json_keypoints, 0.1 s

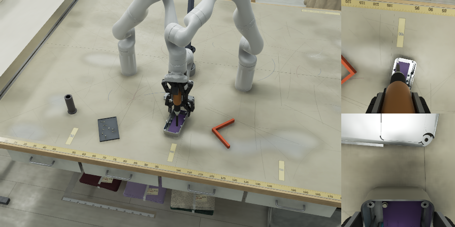R 369 28 37, 17 -2 -99, 13 99 0, 85. L 483 40 265, 0 0 -100, 9 -100 0, 36. Camera 1592 259 1328, -68 -15 -72, -21 98 -1
{"right": {"points": [348.5, 30.3, 155.7, 362.0, -24.3, 37.4, 375.2, 80.3, 37.5]}, "left": {"points": [482.7, 40.6, 385.3, 485.5, 12.5, 265.3, 480.6, 68.3, 265.2]}}

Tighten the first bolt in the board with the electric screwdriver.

{"right": {"points": [335.7, 31.4, 177.0, 349.5, -23.2, 58.7, 362.3, 81.4, 58.8]}, "left": {"points": [482.7, 40.5, 386.0, 483.9, 30.1, 266.0, 482.1, 50.5, 265.9]}}
